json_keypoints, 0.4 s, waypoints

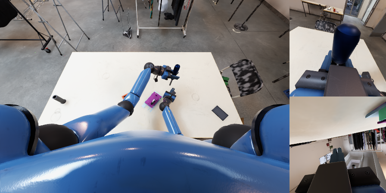R 538 -254 69, 83 -48 -29, 50 87 0, 3. L 561 -241 243, -1 -94 -34, -100 0 1, 35. Base. Head 0 63. Camera 94 -1 821, 45 0 -89, 0 -100 0
{"right": {"points": [438.2, -196.6, 103.7, 532.2, -263.6, 68.9, 543.6, -243.8, 69.1]}, "left": {"points": [562.1, -128.5, 284.5, 533.6, -241.1, 243.6, 588.8, -241.4, 243.0]}, "base": [0.0, 0.0, 0.000], "head": [0.000, 1.104]}

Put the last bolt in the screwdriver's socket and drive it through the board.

{"right": {"points": [443.6, -180.7, 98.9, 548.7, -232.2, 69.8, 556.9, -210.1, 69.7]}, "left": {"points": [562.7, -133.9, 275.6, 552.9, -246.7, 234.5, 573.4, -246.5, 234.4]}, "base": [0.1, 0.1, 0.000], "head": [0.002, 1.104]}
